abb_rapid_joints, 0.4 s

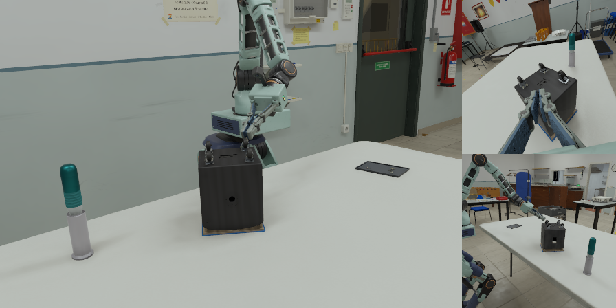R joints 36 25 14 120 63 -45 -39, 515 -391 977, 39 -81 -45, -90 -43 0, 4. Torso joints 280. Base. Camera 1323 -1018 1216, -79 55 -28, 58 81 -5
MoveAbsJ [35.7,25.2,13.9,120.0,62.8,-45.2,-38.7], vmax, fine, tool0;
g_MoveTo 4.4;
Set_torso [279.9];
Set_base [0.0,0.0,0.0];

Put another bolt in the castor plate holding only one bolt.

MoveAbsJ [32.1,33.2,12.3,124.1,48.3,-65.5,-22.0], vmax, fine, tool0;
g_MoveTo 0.3;
Set_base [0.1,-0.2,0.0];
